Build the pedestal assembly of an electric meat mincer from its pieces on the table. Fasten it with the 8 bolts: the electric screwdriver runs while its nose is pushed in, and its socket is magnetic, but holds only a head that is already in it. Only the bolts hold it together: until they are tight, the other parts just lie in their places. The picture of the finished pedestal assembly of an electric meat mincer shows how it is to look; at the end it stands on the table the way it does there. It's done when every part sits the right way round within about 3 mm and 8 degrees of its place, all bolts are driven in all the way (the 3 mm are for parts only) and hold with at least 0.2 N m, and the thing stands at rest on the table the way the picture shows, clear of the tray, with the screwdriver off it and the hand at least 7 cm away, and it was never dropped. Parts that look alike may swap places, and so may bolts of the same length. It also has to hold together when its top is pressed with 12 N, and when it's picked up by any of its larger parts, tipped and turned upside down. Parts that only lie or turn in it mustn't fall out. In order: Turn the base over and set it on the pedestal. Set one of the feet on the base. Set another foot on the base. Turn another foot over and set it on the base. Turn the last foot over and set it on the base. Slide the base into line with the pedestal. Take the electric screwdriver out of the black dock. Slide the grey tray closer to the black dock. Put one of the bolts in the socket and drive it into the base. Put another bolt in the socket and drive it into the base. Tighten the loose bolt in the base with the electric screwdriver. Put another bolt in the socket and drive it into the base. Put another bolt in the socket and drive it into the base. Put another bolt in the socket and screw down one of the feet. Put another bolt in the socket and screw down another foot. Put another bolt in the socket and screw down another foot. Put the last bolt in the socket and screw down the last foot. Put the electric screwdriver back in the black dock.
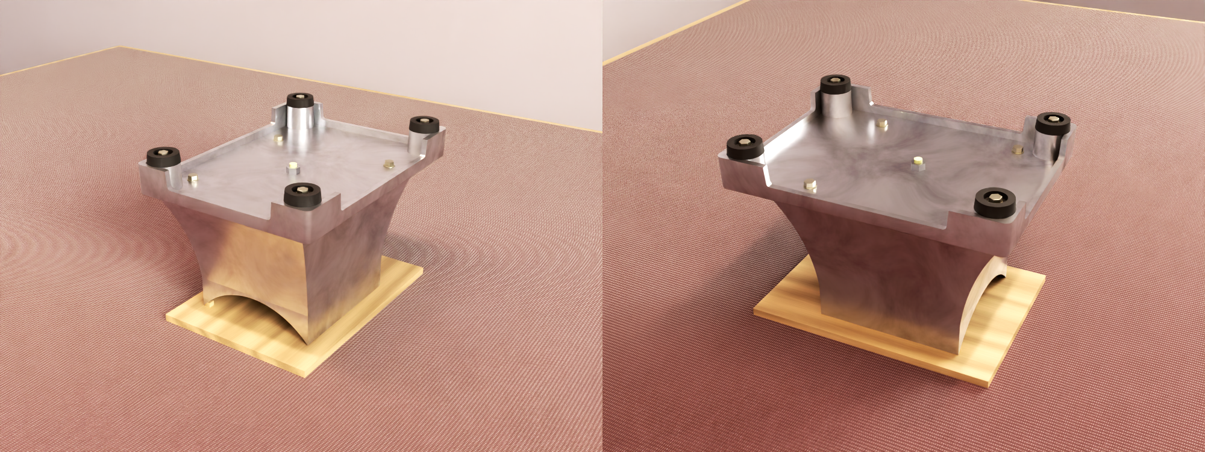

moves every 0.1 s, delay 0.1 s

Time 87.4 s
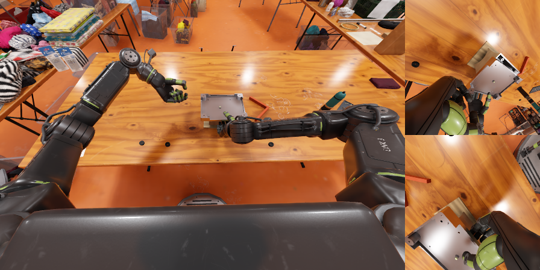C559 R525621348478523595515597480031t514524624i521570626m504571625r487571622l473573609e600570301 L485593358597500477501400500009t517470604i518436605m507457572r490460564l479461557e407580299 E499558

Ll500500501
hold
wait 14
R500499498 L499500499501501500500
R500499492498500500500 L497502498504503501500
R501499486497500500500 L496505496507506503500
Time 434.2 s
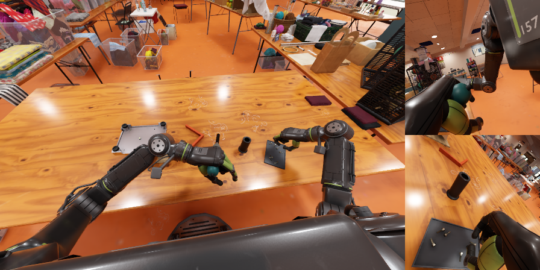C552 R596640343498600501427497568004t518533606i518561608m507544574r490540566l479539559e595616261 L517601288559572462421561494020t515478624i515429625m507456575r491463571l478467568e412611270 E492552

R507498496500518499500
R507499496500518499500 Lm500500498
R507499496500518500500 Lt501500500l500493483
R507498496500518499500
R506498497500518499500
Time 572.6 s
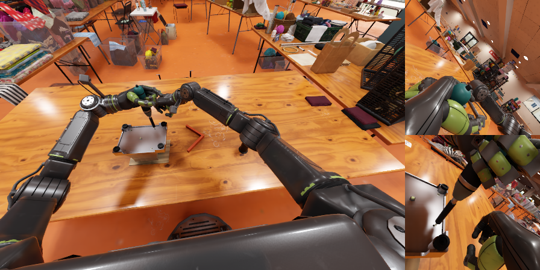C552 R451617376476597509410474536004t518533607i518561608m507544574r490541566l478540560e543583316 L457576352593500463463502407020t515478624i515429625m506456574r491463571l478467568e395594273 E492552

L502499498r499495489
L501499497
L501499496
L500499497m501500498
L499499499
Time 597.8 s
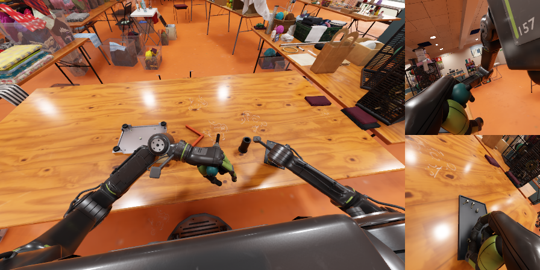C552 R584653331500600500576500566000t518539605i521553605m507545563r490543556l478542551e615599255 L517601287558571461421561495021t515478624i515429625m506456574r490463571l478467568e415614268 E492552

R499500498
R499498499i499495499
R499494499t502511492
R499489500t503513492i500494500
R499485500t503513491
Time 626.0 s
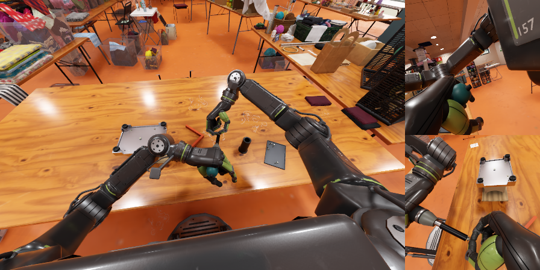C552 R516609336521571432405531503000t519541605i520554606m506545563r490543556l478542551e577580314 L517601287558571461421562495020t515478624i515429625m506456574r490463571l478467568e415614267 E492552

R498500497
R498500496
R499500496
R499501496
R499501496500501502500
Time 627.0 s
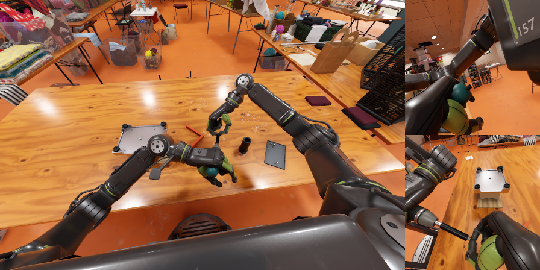C552 R515609335504577437402515512000t519541605i519554606m506545563r490543556l478542551e583583310 L517601287559571461421562494020t515478624i515428625m506456575r490463571l478467568e415614267 E492552

R501498497507507516500
R501498497506508516500
R501498497505508516500
R501499498505507517500
R500499498504506518500 Lm499500498
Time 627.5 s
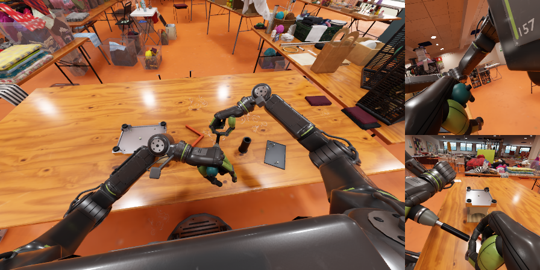C552 R515609335472581448405484526000t519541605i519554606m506545563r490543556l478542551e595589299 L517601287558571460421562495020t515478624i515428625m507456574r490463571l478467568e415614267 E492552

R500499498504506518500 Ll499493484
R500500497503506517500
R500500497503506517500
R500500497504506517500 Ll500492484
R500500497504506517500
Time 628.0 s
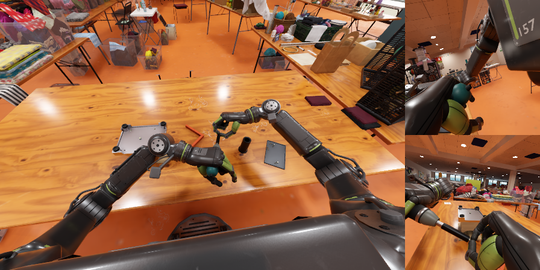C552 R514608335445571457417455533000t519541605i519554606m506545563r490543556l478542551e600598288 L517601287558571460421562495020t515478624i515429625m506456574r490463571l478467568e415614268 E492552

R499500497503506517500
R499501497503506517500e495518479
R500501497503506517500
R500500497503506516500
R500500498503505512500
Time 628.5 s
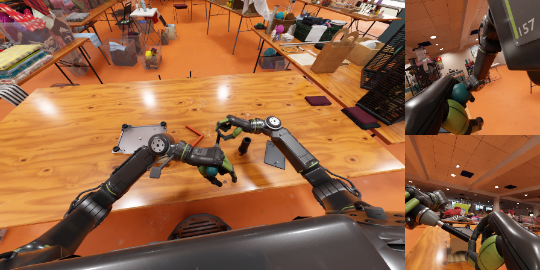C552 R514608336419550470442428538000t519541605i519554606m506545563r490543556l478542551e598608277 L517601287558571460421562495020t515478624i515429625m506456574r490463571l479467568e415614268 E492552

hold
hold
Lm501500499l500492483
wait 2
Rt500507496
Lt499500500
hold
Lm499500498
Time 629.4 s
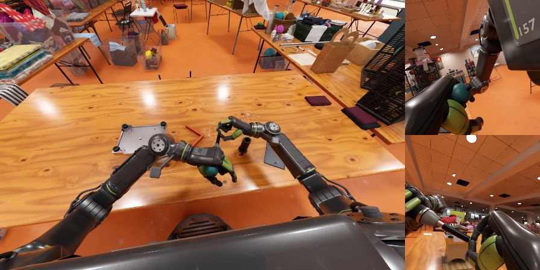C552 R514608336414544474449423538000t519541605i519554606m506545563r490543556l478542551e595611273 L517601287558571460421562495020t514478624i515429625m506456574r490463571l479467568e415614268 E492552

hold
hold
hold
Lt501500500
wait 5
Ll499493484
hold
hold
hold
Ll500492484
R499500498t500505497i501493495 Lm501500498
Rt500502499i500498498 Ll500492483
Rt500499500i500501500
R500499499t500496500i500503500
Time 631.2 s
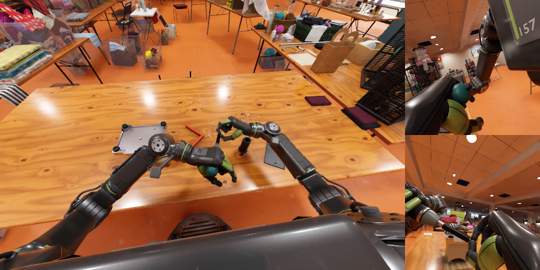C552 R514608336414544474449423538000t519541605i519554606m506545563r490543556l478542551e595611273 L517601287558571460421562495020t515478624i515429625m507456574r491463571l479467568e415614268 E492552

Rt500494500i499504500 Lm500500498
Lt500499499l500492483
Ri500502500 Lm499500498
Rt500498501i500502501m500499505r500498503l501498502
Rt499498501m500498507r500497504l500499503
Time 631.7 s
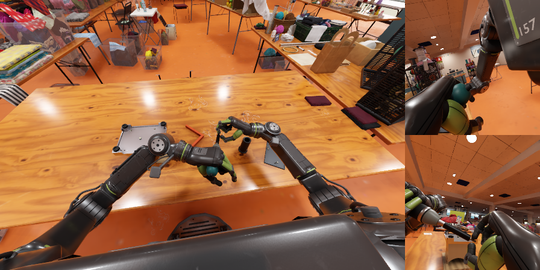C552 R514608336414544474449423538002t519535605i519559606m506545563r490543556l478542551e595611273 L517601287558571460421562495019t515477624i515429625m506456574r490463571l479467568e415614268 E492552

Rm500499507r500500505l500498505
R499499500i499501501m500500506r500499503l500499503 Lt499501501
R499499502r500500502
R500501504r500500502l500500502
R501503508m500500501r500500502
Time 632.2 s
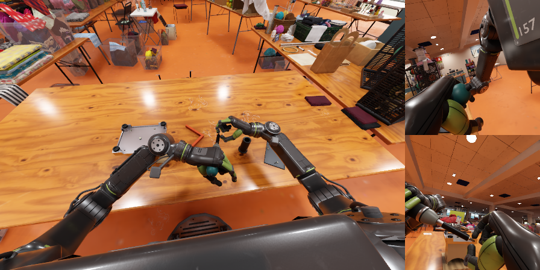C552 R514608336414544474449423538004t518533606i518561608m506543573r490541562l478540556e595611273 L517601287558571460421562495021t514478624i515429625m506456574r490463571l478467568e415614268 E492552

R502504510r500500502 Lt500499500r500494489
R502503510r500500502l501500502
R501502509m500501501r500500502l501499502 Lt501499500
hold
Lm501499499l499493484
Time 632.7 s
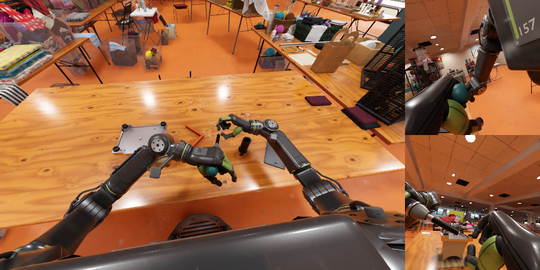C552 R515611341414544474449423539004t518533606i518561608m506543574r490541565l479539559e592611277 L517601287558571460421562495020t515478624i515429625m506456574r491463571l479467568e415614268 E492552

R499499499
hold
Lm500500498l500492484
Lr499495489
hold
hold
Lm499500498
hold
hold
hold
Lt500499500
Lm500500498
hold
Ll500492483
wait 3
Lm501500498
hold
Lt499499499
hold
Lm500500498
hold
hold
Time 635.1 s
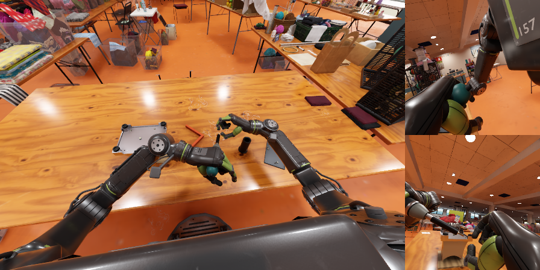C552 R515611342414544474449423538004t518533606i518561608m506544574r490541566l479539560e592611278 L517601287558571460421562495020t514477624i515429625m506456574r490463571l478467568e415614268 E492552

Lt500501500m499500498
Lt500501501
hold
Lt501500501
hold
hold
hold
hold
Lm500500498
hold
Lm501500498
Lt500499499
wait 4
Lm499500499
hold
Ll500493484
Lt500500501
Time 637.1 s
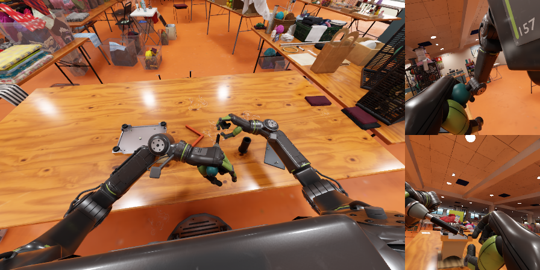C552 R515611342414544474449423538004t518533606i518561608m506544574r490541566l479539560e592611278 L517601287558571460421562495020t515477624i515429625m506456575r490463571l478467568e415614268 E492552

Lm500500498
R500500501 L497496500500499500500
R501503508 L494490503499498500500
R496504514499499499500 L489483508496496500500
R482502517497497495500 L482475513493494499500
R468500519496496491500 L477470516490492499500
R457499521495495488500e476484539 L472467519488490499500
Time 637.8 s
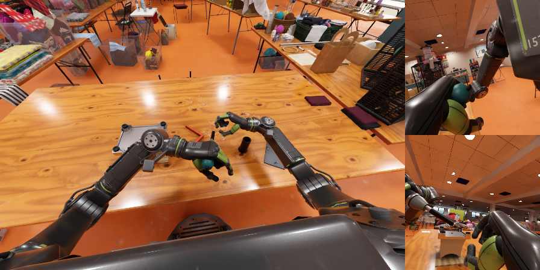C552 R512613347416546471446425539004t518533606i518561608m506544574r490541566l479539560e588610284 L512595291561567459423562486020t515478625i515429625m506456574r490463571l478467568e412612268 E492552

R453498520494495487500 L469468522488489498500
R453497517496495486500 L468470523487489498500t500499499m501500498
R454496514498496485500 L468471522487489498500
R454494511501498484500 L467472520487489497500
R453494508503500484500 L466474519486489497500m500500498
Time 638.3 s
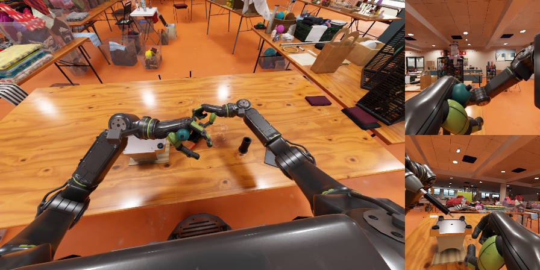C552 R491613356431559459428442539004t518533606i518561608m506544574r490541566l479539560e572601303 L499580301571556457430558459020t515477624i515429625m506456574r490463571l478467568e402606267 E492552

R451494504505501484500e473477521 L465477518486489497500
R450494501507502484500 L464479517487489496500
R451494499510503485500 L463483515486489496500
R452495495512504487500 L463486514486489496500
R453494490513505488500 L461489513486490496500t500501501
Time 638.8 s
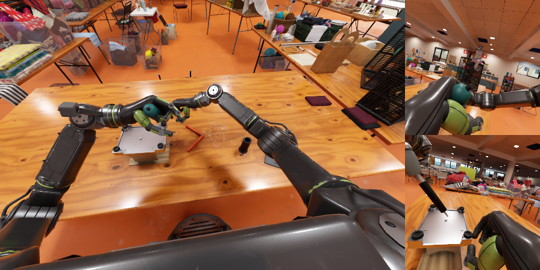C552 R463611360454582467413465535004t518533606i518561608m506544574r490541566l479539560e557589314 L478566313585537461447545428019t515477624i515429625m507456574r490463571l478467568e391600260 E492552

R456493487514506489500 L460492512487490495500m499500498
R458493485515505491500e477482507 L460494511486490495500
R461493485516505492500 L461496510486490495500e483488479
R465493486515505493500 L461498511486490495500
R471493488513504495500 L461499510486490495500t500499500l500492484
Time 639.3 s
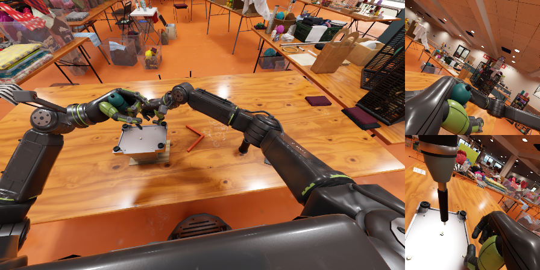C552 R440609355470595494410474535004t518533606i518561608m506544574r490541566l479539560e544579318 L456562320594518471467527410021t515479625i515429625m506457574r490463571l478467568e382595248 E492552

R480495492509503497500e481489500 L460501509486490495500
R489497494505501498500 L461504507487491495500
R497498497502500499500 L469509504490493496500m500499498
R501499499 L480515502493495497500t500499499
L490520501496498499500m501500498
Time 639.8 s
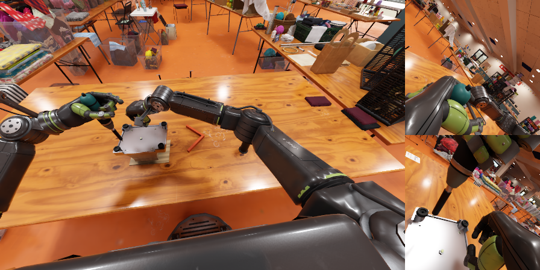C552 R430608352476597509410474535004t518533606i518561608m506544574r490541566l479539560e537575318 L436563326599503485485507401021t515478625i515429625m506456574r490463571l478467568e377591237 E492552

L498520500
L501517499500500501500t500499500
L502511498
hold
hold
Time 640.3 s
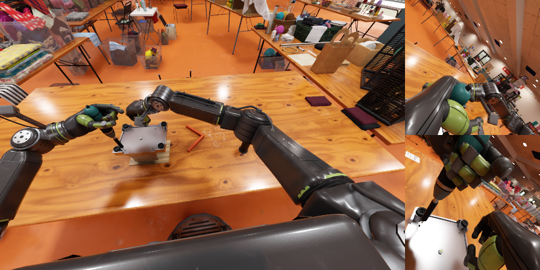C552 R430608352476597509410474535004t518533606i518561608m506544574r490541566l479539560e537575318 L432574326599499488488502401019t515477624i515429625m507456574r490463571l478467568e379595234 E492552

hold
hold
Lt500501500m499500499
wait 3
Lt500500501
hold
hold
Lm501500498
Lr500494489
Lt500499499
hold
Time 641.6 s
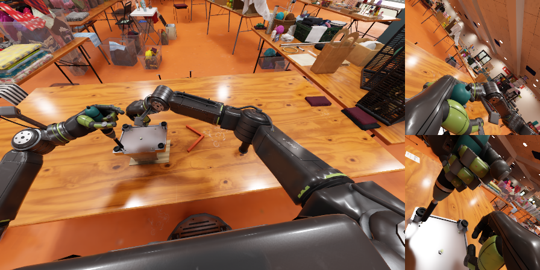C552 R430608352476597509410474535004t518533606i518561608m506544574r490541566l479539560e537575318 L432574326599499488488502401021t515478625i515429625m507456574r491463571l478467568e379595234 E492552

Lt500498499
hold
Lm499499498
hold
Lr499495489
Lt500500501
hold
hold
Lt501500500m500500499
hold
hold
Lm501500498
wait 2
Lt499500500
hold
Lm500500498
hold
Lm499500498
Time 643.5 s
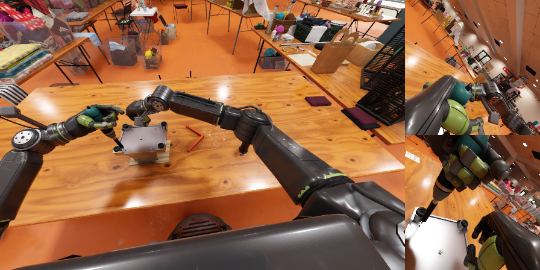C552 R430608352476597509410474535004t518533606i518561608m506544574r490541566l479539560e537575318 L432574326599499488488502401020t515478625i515429625m506456574r490463571l478467568e379595234 E492552

Lt500500499
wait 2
Ll500493483
hold
L502499499r500495489
L504499498t500500501
L505499498
L506500498
Lm501500499l500492484
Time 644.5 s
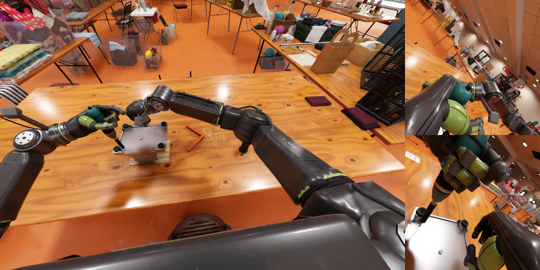C552 R430608352476597509410474535004t518533606i518561608m506544574r490541566l479539560e537575318 L433575326599499488488502401021t515478624i515429625m506456574r491463571l478467568e379595234 E492552

L503500498t501499500
hold
L501499498
L500499498t500499500
hold
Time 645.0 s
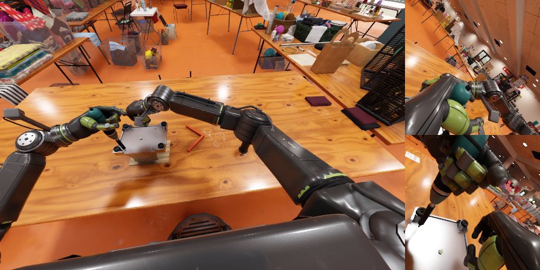C552 R430608352476597509410474535004t518533606i518561608m506544574r490541566l479539560e537575318 L434575326599499488488502401020t515478625i515429625m507456575r491463571l478467568e380596234 E492552

L500498500t500499500m499500498
hold
L502499500
L503499500
L503498500
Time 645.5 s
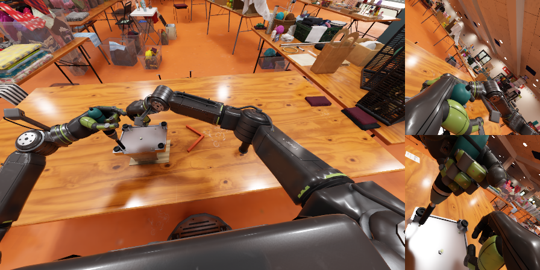C552 R430608352476597509410474535004t518533606i518561608m506544574r490541566l479539560e537575318 L433576326599500488488502401020t515478625i515429625m506456574r491463571l478467568e380596234 E492552

L503498499t499499499
L503498499
L503499498
L502499497r499495489
L500498497
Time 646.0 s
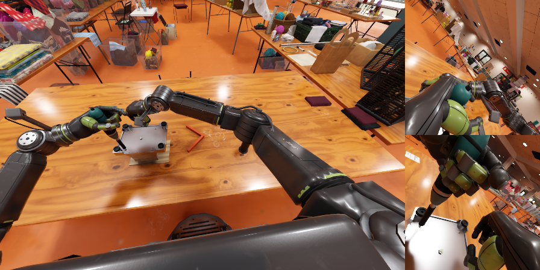C552 R430608352476597509410474535004t518533606i518561608m506544574r490541566l479539560e537575318 L434576326599500488488502401019t515477624i515429625m506456574r491463571l478467568e380596234 E492552

hold
L499499499t500501500m501499498
L500499500t500501501
hold
L501500500t501500501
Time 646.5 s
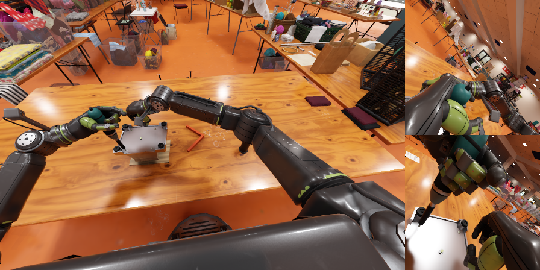C552 R430608352476597509410474535004t518533606i518561608m506544574r490541566l479539560e536575318 L434576326599500488488502401020t515478624i515429625m507456574r490463571l478467568e380596234 E492552

L501501500
hold
Lm499500499
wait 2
Lt500499499
Lm500500498
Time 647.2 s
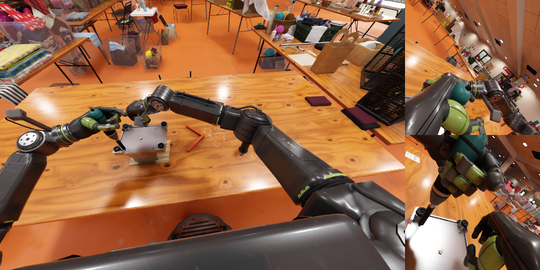C552 R430608352476597509410474535004t518533606i518561608m506544574r490541566l479539560e536575318 L433577326599500488488502401021t515478625i515429625m506456575r490463571l478467568e380596234 E492552

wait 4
Lt499500500r500494489
hold
L502500499
L502501499
L502501498
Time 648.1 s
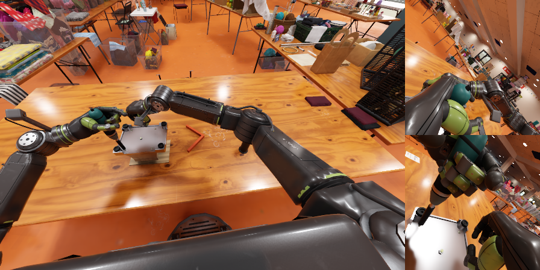C552 R430608352476597509410474535004t518533606i518561608m506544574r490541566l479539560e537575318 L434577326599500488488502401020t515477624i515429625m506456574r491463571l478467568e380596234 E492552

L502500498t500500501
L502500499
L502501499
L502501499m501500498e499499501
L502502500t501500500
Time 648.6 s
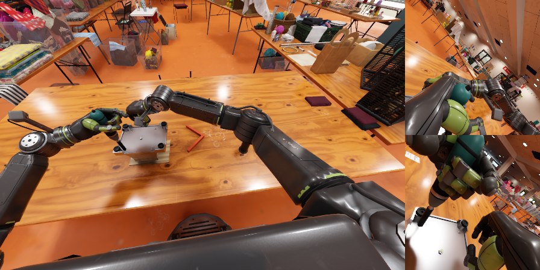C552 R430608352476597509410474535004t518533606i518561608m506544574r490541566l479539560e537575318 L434578326599500488488502401020t514478625i515429625m506456574r491463571l478467568e380597234 E492552

hold
L501502499m500500498
hold
Lt500499499
L501502499
Lr499495489
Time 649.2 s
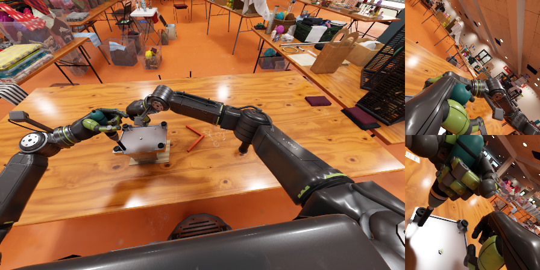C552 R430608352476597509410474535004t518533606i518561608m506544574r490541566l479539560e536575318 L434578326599501488488502401020t515478625i515429625m507456574r491463571l479467568e380596234 E492552

L501502499m499500498
L501503499
hold
L501503500t499500500
L501503500
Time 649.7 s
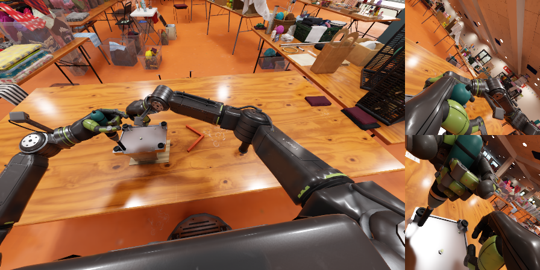C552 R430608352476597509410474535004t518533606i518561608m506544574r490541566l479539560e536575318 L434579326599501488488503401020t515477624i515429625m506456574r490463571l479467568e380596234 E492552

hold
L501503500
Ll500492485
L501503499t500501501
L501503499m501500498
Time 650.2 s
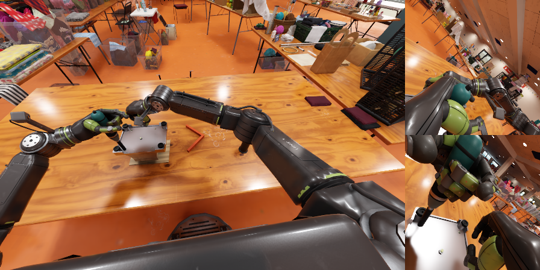C552 R430608352476597509410474535004t518533606i518561608m506544574r490541566l479539560e536575318 L434579326599501488488502401020t515477624i515429625m506456574r490463571l479467568e380596234 E492552

Ll500492484
L501503500
hold
Lt500499500
L501503500
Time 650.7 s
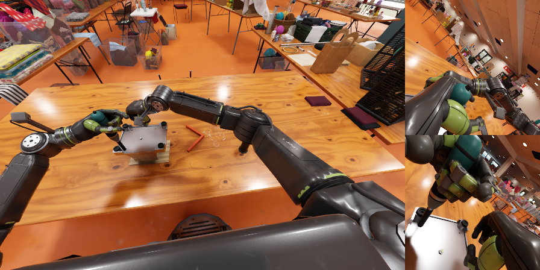C552 R430608352476597509410474535004t518533606i518561608m506544574r490541566l479539560e536575318 L434579326599501488488502401021t515479625i515429625m507456574r490463571l479466568e380596234 E492552

Lm499500499
L501504500t500499499
Lt501498499
L500504499
hold
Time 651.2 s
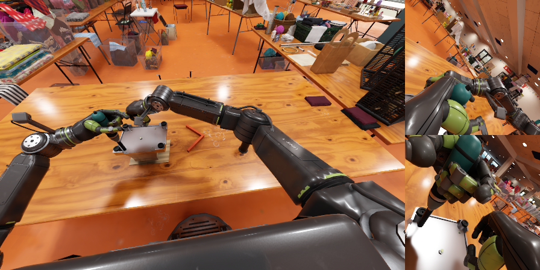C552 R430608352476597509410474535004t518533606i518561608m506544574r490541566l479539560e536575319 L434580326599501488488502401019t515477624i515429625m506456575r490463571l479466568e380596234 E492552

hold
hold
L500504500t500501500m500500498l499493484
hold
L501504499
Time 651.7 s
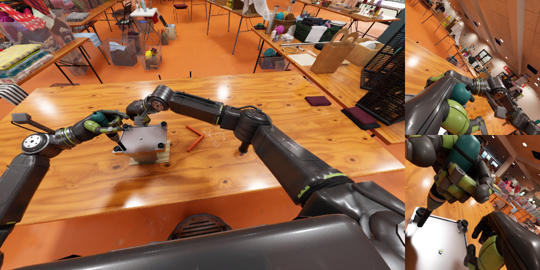C552 R430608352476597509410474535004t518533606i518561608m506544574r490541566l479539560e536575319 L433580326599501488488503401019t515477624i515429625m506456574r491463571l479467568e380596234 E492552

Lt500501501
hold
L500504500m501500498
Lt500499500
Ll500492484
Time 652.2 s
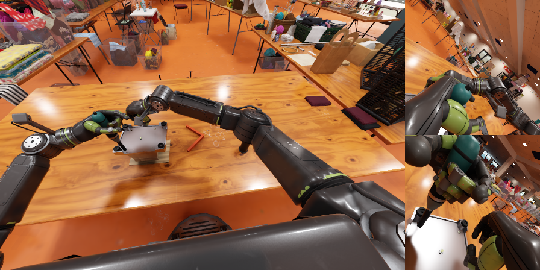C552 R430608352476597509410474535004t518533606i518561608m506544574r490541566l479539560e536575319 L433580326599501488488503401021t515479625i515429625m506456574r491463571l479467568e380597234 E492552

hold
hold
hold
Lm499500498
Lt499499499
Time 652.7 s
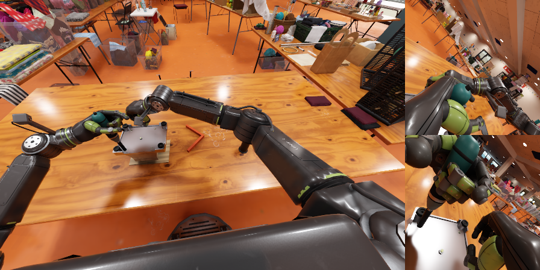C552 R430608352476597509410474535004t518533606i518561608m506544574r490541566l479539560e536575318 L433580326599501488488503401021t515478625i515429625m507456574r491463571l479466568e380597234 E492552

hold
hold
Lt500499500l499493483
Lm500500499
hold
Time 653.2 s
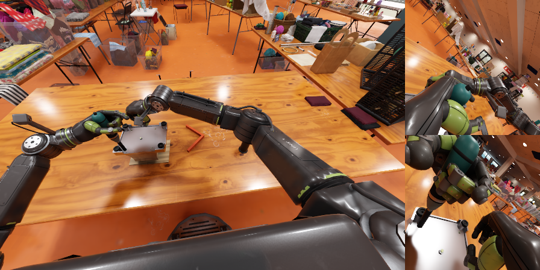C552 R430608352476597509410474535004t518533606i518561608m506544574r490541566l479539560e536575319 L433580326599501488488503401020t515477624i515429625m506456574r491463571l479466569e380597234 E492552

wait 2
Lt500501500l500493483
Lt500501501
hold
Lm500500498
Lt501500500
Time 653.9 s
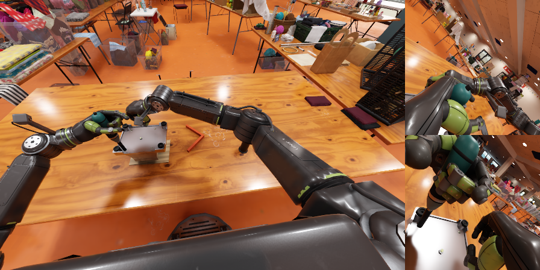C552 R430608352476597509410474535004t518533606i518561608m506544574r490541566l479539560e536575318 L433580326599501488488503401021t515478625i515429625m506456574r491463571l479467568e380597234 E492552

hold
hold
hold
Lt500499499
hold
Lt500499500
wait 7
Lm501500498
hold
Lt499500500
hold
hold
Lm500499499
hold
Lm499499499
Lm499500498
hold
hold
hold
R503499500 L501502500t500500499
R510498503500499499500 L502499500
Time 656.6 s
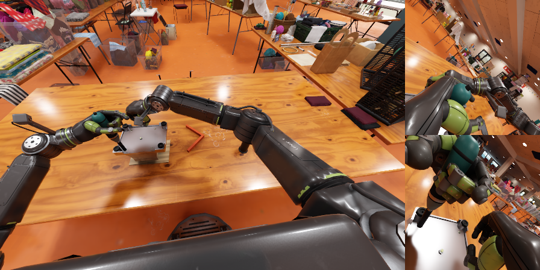C552 R430608352476597509410474535004t518533606i518561608m506544574r490541566l479539560e536575318 L433580326599501488488503401020t515478624i515429625m506456574r491463571l479467568e380597234 E492552

R519496507500498499500 L502496499
R530494511499497499500 L502493499
R538494513499495498500e527495505 L502491499t501500500
R544493515499494498500 L502484499t501500501
R546492515499494498500 L503478497501501500500
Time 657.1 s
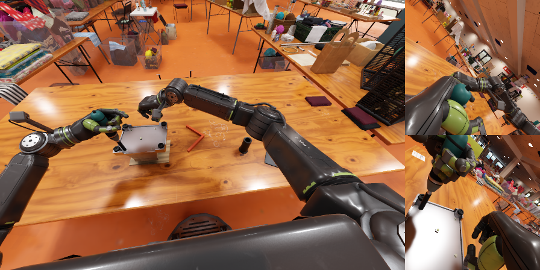C552 R442607356478597507408477531004t518533606i518561608m506544574r490541566l479539560e546574320 L434578326599500488488502401020t515478624i515429625m506456574r490463571l478467568e380596233 E492552

R545492516498494498500 L506475496503502501500
R543492517498493497500 L511474496506503501500
R545493517499493497500 L520475494511506501500
R547496515499494497500 L527479492514509502500
R549499514498494498500e523496499 L532483491515510502500m501500498e509508523
